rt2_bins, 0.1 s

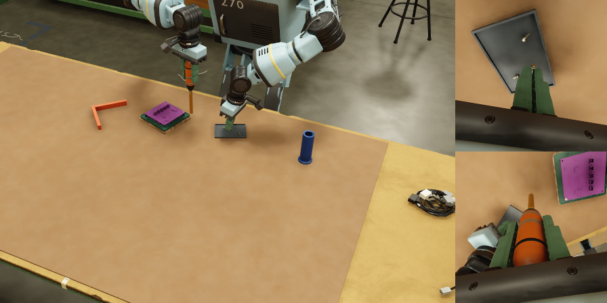R 527 -22 241, 0 0 -100, -30 -95 0, 31. L 472 97 37, -1 -19 -98, 99 -10 1, 2. Base. Camera 1856 671 1161, -71 -30 -64, -40 92 2

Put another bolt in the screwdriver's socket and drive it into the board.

0 128 128 128 128 128 128 255 130 126 130 120 124 103 255 128 128 128
